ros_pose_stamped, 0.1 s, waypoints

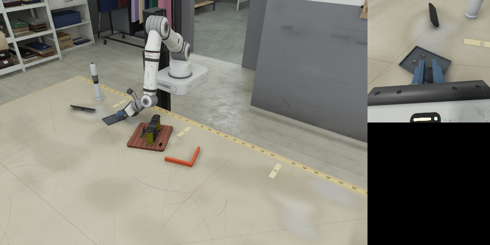R 20 -521 36, -80 -31 -51, -36 93 -1, 14. Base. Camera 1087 -1347 844, -50 67 -55, 80 60 0
pose: {position: {x: 0.0198, y: -0.5207, z: 0.0361}, orientation: {x: 0.155, y: -0.854, z: 0.093, w: 0.488}}
gripper: {position: 0.0141}
base: {forward: 0.0000, left: 0.0000, turn_left: 0.000}

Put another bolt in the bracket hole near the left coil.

pose: {position: {x: 0.0141, y: -0.5213, z: 0.0255}, orientation: {x: 0.156, y: -0.853, z: 0.091, w: 0.489}}
gripper: {position: 0.0135}
base: {forward: -0.0005, left: 0.0000, turn_left: 0.000}
